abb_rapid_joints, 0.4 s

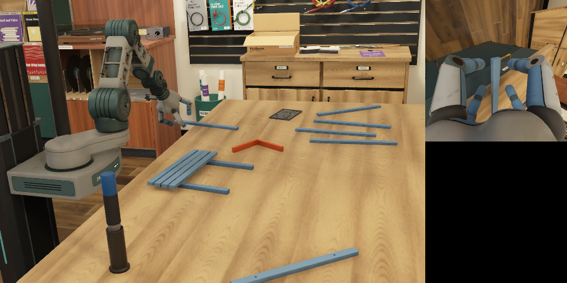R joints -55 -37 27 116 9 -1 55, 195 644 790, 15 61 -78, 80 40 46, 69, tips 0 -44 157, 44 0 157, 0 44 157, -44 0 157. Torso joints 473. Base. Camera 1007 -1332 1400, -30 90 -32, 95 30 -5
MoveAbsJ [-54.6,-37.3,27.0,116.4,9.5,-1.3,55.3], vmax, fine, tool0;
g_MoveTo 68.8;
Set_thumb [0.0,-44.0,157.2];
Set_index [43.9,0.0,157.0];
Set_middle [0.0,43.8,157.3];
Set_ring [-44.5,0.0,157.0];
Set_torso [472.8];
Set_base [0.0,0.0,0.0];

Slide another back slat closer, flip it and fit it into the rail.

MoveAbsJ [-56.4,-25.1,36.8,81.5,1.4,47.1,27.6], vmax, fine, tool0;
g_MoveTo 61.2;
Set_thumb [0.0,-41.7,157.9];
Set_index [41.3,0.0,157.6];
Set_middle [0.0,41.9,157.8];
Set_ring [-41.2,0.0,157.6];
Set_base [0.0,0.1,0.0];
